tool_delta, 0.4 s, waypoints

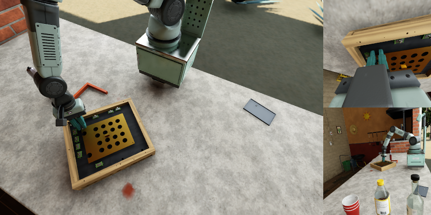R -304 580 272, 8 98 -17, 90 0 44, 12. Camera 644, 5 84 54, 100 -6 0

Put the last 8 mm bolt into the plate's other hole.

R501500493500501500501
